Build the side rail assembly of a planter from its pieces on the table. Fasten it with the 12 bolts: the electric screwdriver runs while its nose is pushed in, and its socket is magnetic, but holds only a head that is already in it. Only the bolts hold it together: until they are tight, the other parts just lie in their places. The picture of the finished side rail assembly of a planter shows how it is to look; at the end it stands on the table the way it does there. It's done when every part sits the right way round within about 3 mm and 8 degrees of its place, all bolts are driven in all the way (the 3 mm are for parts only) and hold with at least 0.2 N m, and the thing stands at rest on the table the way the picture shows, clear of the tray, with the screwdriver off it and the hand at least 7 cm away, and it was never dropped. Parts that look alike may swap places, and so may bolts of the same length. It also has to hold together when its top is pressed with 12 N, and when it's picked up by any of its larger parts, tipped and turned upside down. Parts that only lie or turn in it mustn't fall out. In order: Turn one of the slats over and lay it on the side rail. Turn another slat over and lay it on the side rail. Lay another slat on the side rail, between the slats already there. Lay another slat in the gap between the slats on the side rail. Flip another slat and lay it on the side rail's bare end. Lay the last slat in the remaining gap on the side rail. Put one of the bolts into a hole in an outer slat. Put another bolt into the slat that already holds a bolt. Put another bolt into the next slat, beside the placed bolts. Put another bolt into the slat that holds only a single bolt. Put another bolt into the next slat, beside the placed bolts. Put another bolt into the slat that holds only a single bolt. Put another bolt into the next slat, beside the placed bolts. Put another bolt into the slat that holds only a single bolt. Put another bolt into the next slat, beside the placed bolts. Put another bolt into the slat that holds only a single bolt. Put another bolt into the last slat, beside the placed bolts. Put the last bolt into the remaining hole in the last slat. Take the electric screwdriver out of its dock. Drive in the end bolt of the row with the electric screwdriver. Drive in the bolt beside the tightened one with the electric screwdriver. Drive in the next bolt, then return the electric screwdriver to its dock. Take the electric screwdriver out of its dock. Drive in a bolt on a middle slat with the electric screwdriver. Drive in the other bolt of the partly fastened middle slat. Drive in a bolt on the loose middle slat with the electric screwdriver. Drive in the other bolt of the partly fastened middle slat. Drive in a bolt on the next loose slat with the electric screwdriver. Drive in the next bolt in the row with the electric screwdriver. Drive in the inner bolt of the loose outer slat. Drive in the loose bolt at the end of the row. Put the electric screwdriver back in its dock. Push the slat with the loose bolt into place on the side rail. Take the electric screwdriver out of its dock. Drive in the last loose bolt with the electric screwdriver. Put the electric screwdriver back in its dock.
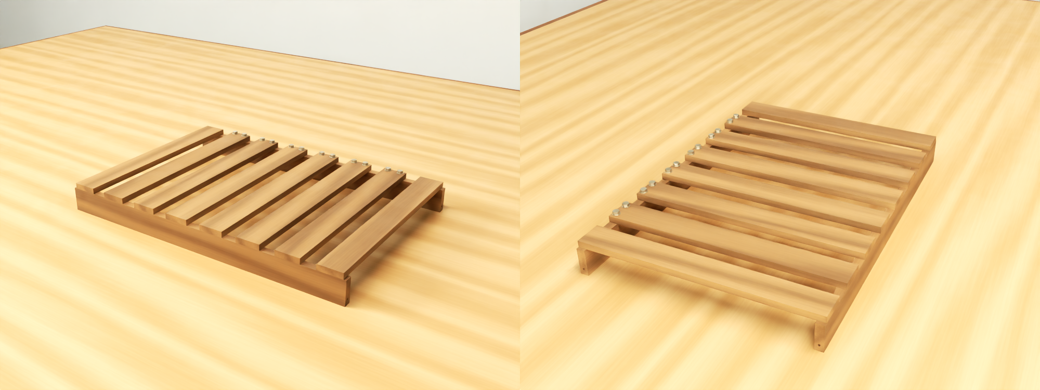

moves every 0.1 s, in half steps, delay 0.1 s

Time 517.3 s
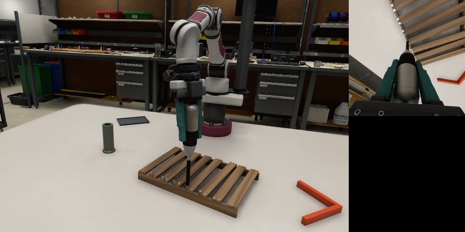C518 R514564398509598484587500550036

R500502500
hold
hold
hold
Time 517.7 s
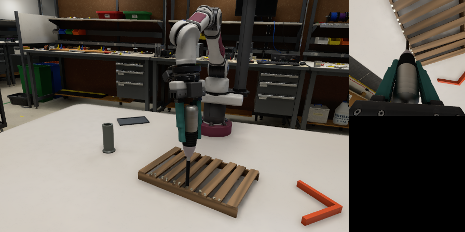C518 R514565398509598484587500550036

hold
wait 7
R499500501
R499502501
R499506499
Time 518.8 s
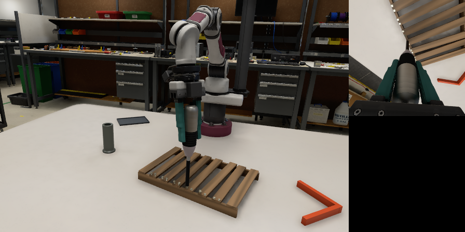C518 R514565398509598484587500550036

R500510497
R500510497
R501508499
R500508500500500500500
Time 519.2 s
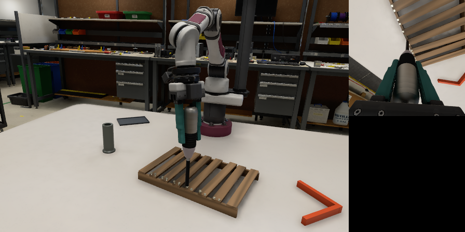C518 R514566398509598485587499550036

R500510500
hold
R503506500
hold
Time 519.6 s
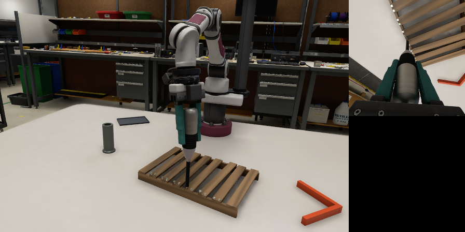C518 R514566398509598485587500550036

R501504501
hold
R501506501
hold
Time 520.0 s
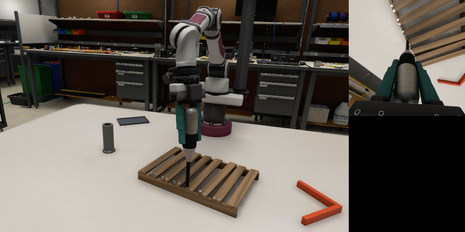C518 R514566398509598484587500550036

hold
R500506500
hold
hold
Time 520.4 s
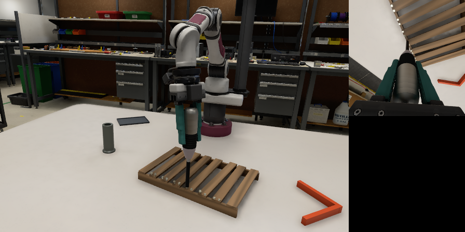C518 R514566398509598485587500550036

hold
R500506500
R500508500
hold
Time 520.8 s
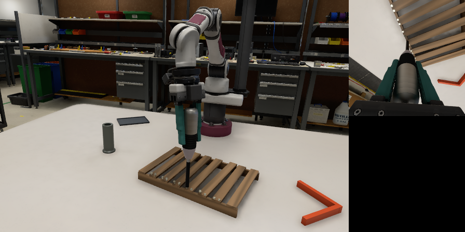C518 R514566398509598485587500550036

hold
hold
hold
R500508500
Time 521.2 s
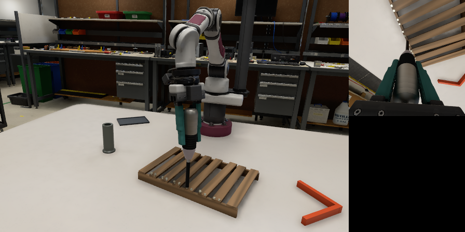C518 R514567398509598485587500550036

hold
hold
R501506501
hold
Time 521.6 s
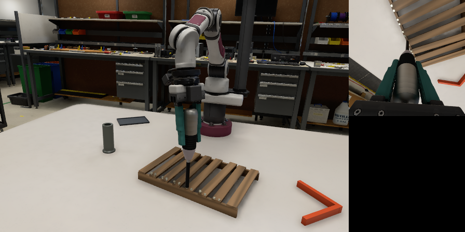C518 R514567398509598484587500550036

hold
R501506499
hold
R500504500
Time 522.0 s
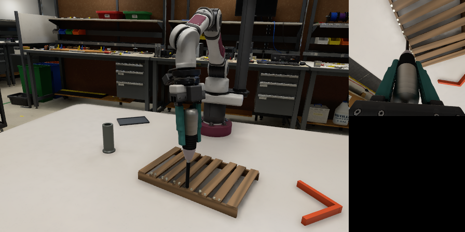C518 R514567398509598485587500550036

hold
hold
R500506500
R499506501
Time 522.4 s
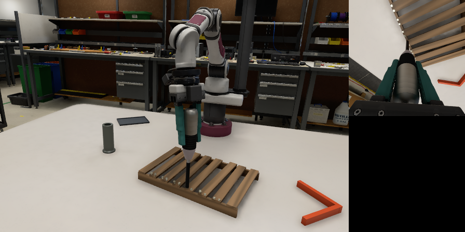C518 R514567398509598485587499550036

hold
hold
R501506501
hold
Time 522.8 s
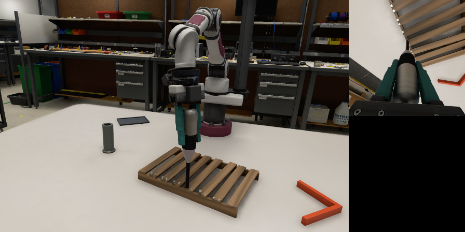C518 R514567398510598484587499550036

R500506500
hold
R500506500
hold
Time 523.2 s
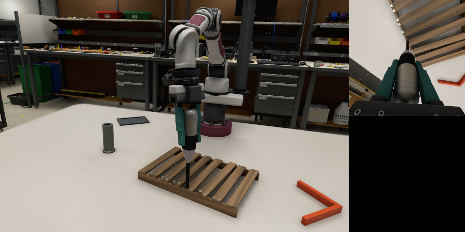C518 R514567398510598485587499550036

hold
hold
hold
hold
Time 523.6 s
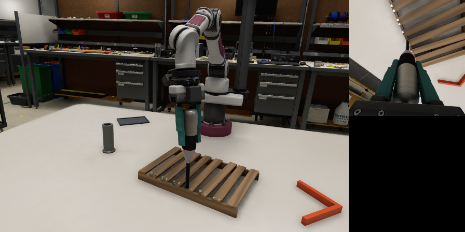C518 R514567398510598485587499550036

hold
hold
hold
hold
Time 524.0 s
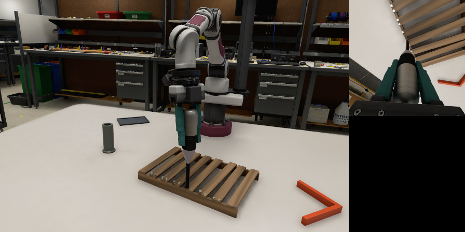C518 R514567398510598485586500551036

hold
hold
hold
hold
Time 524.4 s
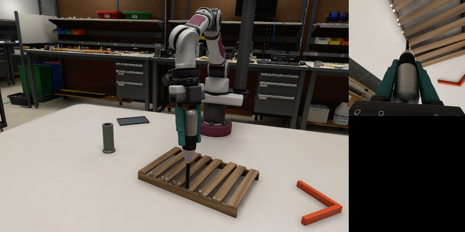C518 R514567398510598485587499550036

hold
hold
hold
hold
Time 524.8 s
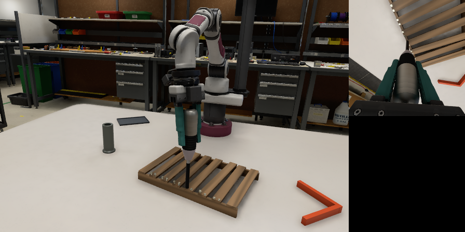C518 R514567398510598485587499550036

hold
R501498499
R503492500
R510496504496500507500
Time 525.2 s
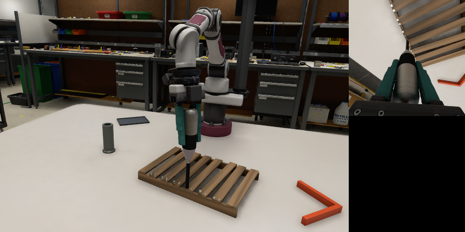C518 R514566398509598485587500550036

R517498508490500516500
R523498514486500520500
R529500517485500521500
R530502518488500521500
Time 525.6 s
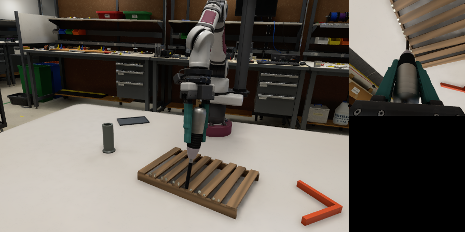C518 R519567401494596474585519548035

R527504515492498520500
R521502512495498514500
R516500510494500509490
R509494506499500501490
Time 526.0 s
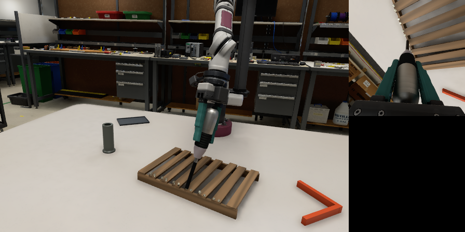C518 R524568403481592466582534547036

R500486500504500496490
R484478493510502487500
R470474485510504481500
R464480485510504479500
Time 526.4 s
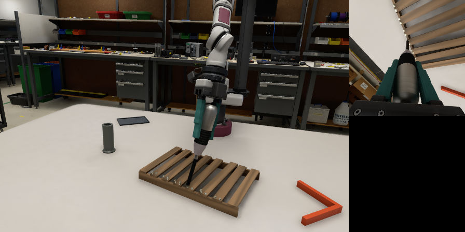C518 R521564402489596473585523547035

R466488489511502480500
R466494492510502481500
R466500495508502483500
R472502498507502487500
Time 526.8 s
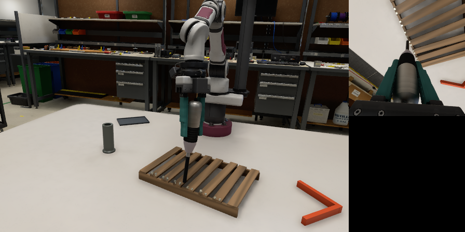C518 R513563400504598481588505547036

R480500497506502491500
R489500497503502494500
R497502500
R500498500
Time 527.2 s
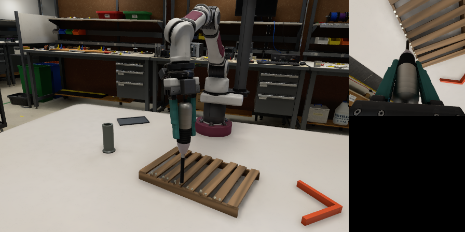C518 R510564400509598484589499546036

hold
R500496500
hold
hold
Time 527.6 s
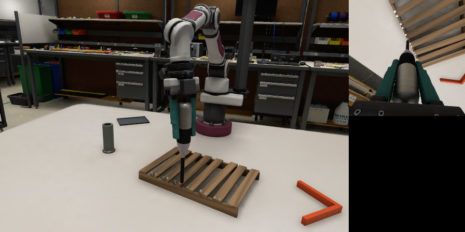C518 R510563400509598484589500546036

hold
hold
hold
hold
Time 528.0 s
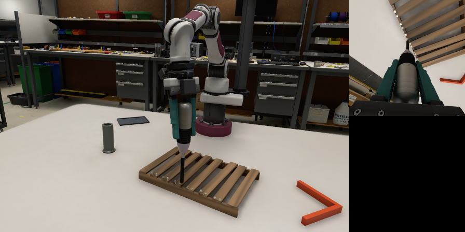C518 R510563400509598484589500546036

R499498501
R496500504
R494500509
R494500509
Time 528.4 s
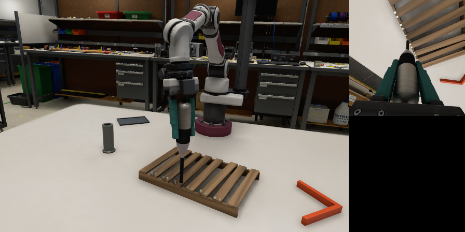C518 R510564401509598484589500546036

R496500504
R499500504
R500502503
hold
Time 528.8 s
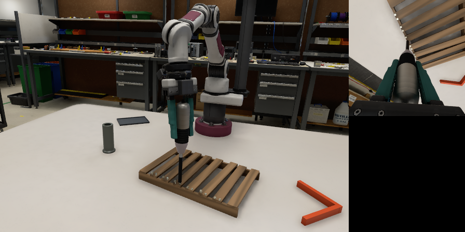C518 R509564402509598484589500546036

R501502499
hold
hold
hold
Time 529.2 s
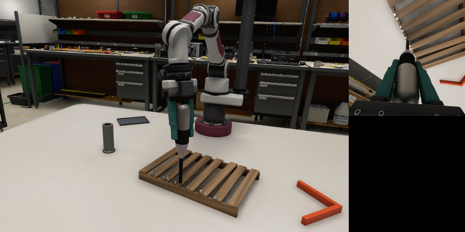C518 R509565402509598484589499546036

hold
hold
hold
hold
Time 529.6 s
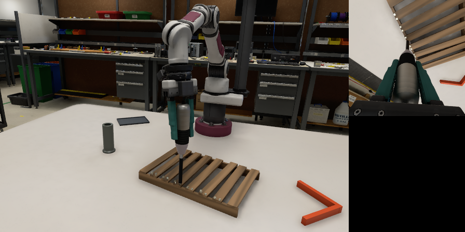C518 R509565402509598484589499546036

hold
hold
hold
hold
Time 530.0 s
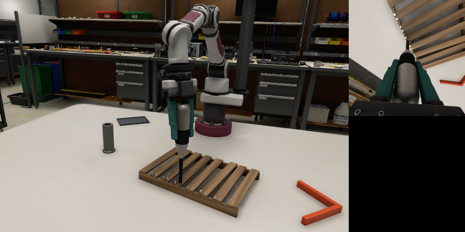C518 R509565402509598484589499546036

R499498501
R497498503
R496498501
R496500501501500501500
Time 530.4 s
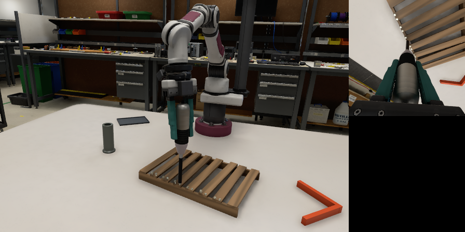C518 R509565402509598484589499546036

R499502501
R500504503
hold
R500504500
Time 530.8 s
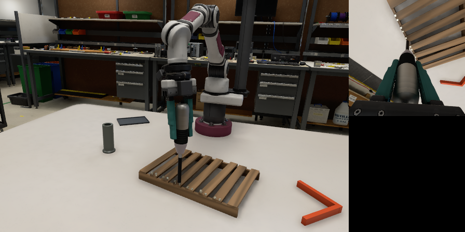C518 R509565402509598484589500546036

hold
hold
hold
hold
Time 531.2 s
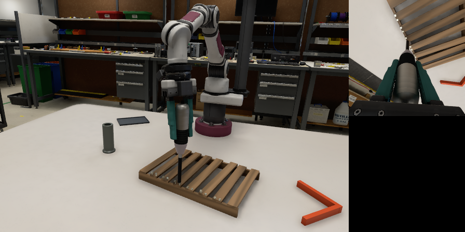C518 R509565402509598484589500546036

hold
hold
hold
hold
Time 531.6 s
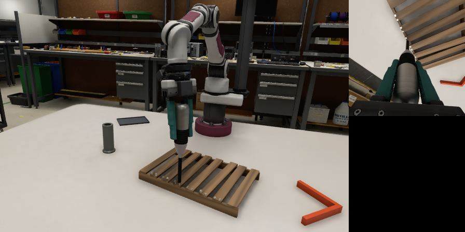C518 R509565402509598484589500546036

hold
hold
hold
hold
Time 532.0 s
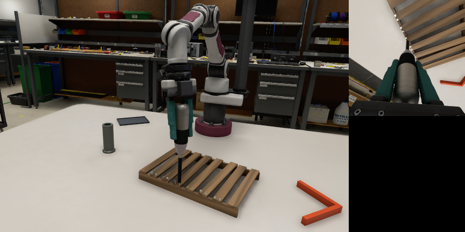C518 R509565402509598484589500546036

R501506501
R501508501
R501510501
hold
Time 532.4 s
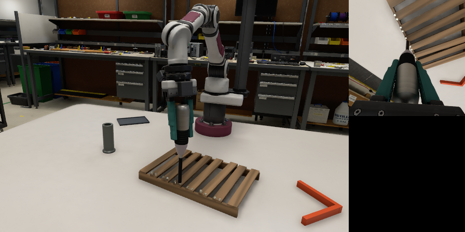C518 R509565402509598483589500546036

R499508501
hold
hold
hold
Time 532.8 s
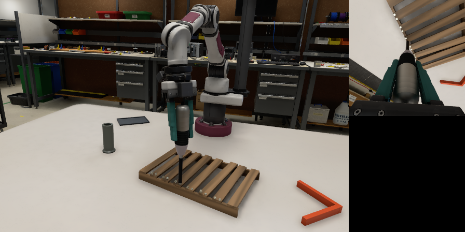C518 R509565402509598483589499546036

hold
hold
hold
R500504503
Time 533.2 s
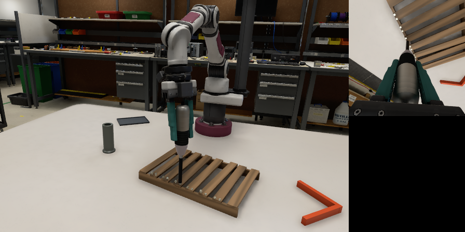C518 R509565402509598483589499546036

hold
hold
hold
hold
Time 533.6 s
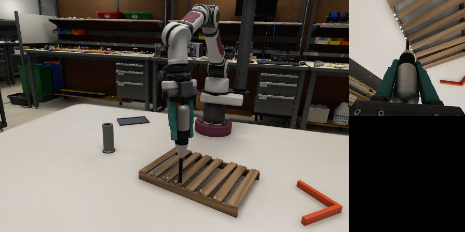C518 R509565402509598483589500546036

hold
hold
hold
hold
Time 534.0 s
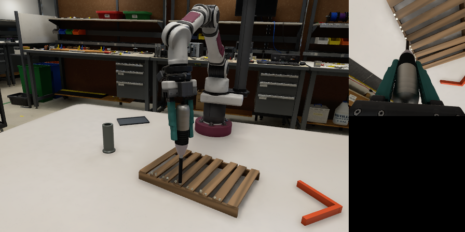C518 R509565402509598483589500546036

hold
hold
hold
hold
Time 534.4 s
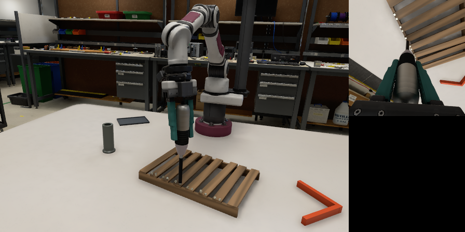C518 R509565402509598483589500546036

hold
hold
hold
hold
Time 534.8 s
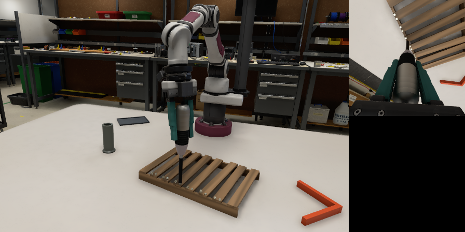C518 R509565402509598483589500546036

hold
hold
hold
hold
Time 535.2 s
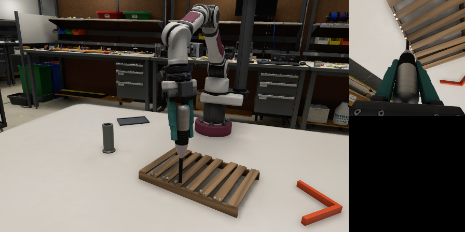C518 R509565402509598483589500546036

hold
hold
hold
hold
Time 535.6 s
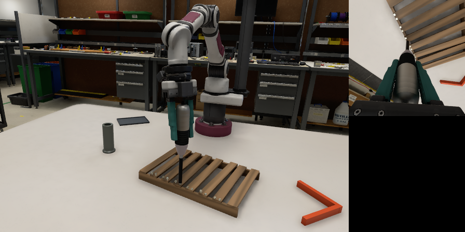C518 R509565402509598483589500546036

hold
hold
hold
R499502501
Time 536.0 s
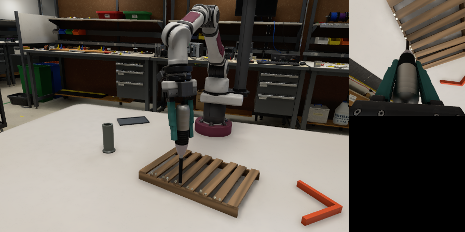C518 R509565402509598483589499546036

R499496501
R499494501
R499494501
R504492499
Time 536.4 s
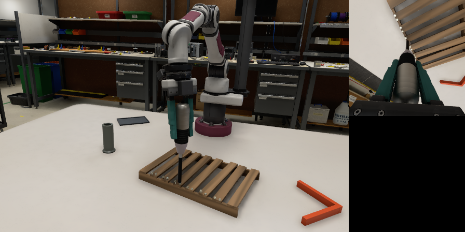C518 R509564402508598484589500546036

R510492498
R511494500
R508494500
hold
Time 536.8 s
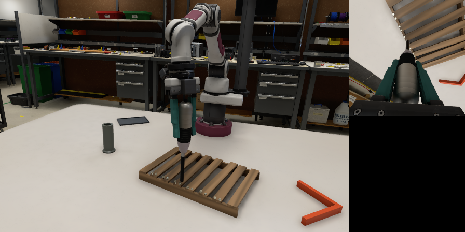C518 R511563402508598484589500546036

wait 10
R499498499
R493500499
R489500500
R492500500
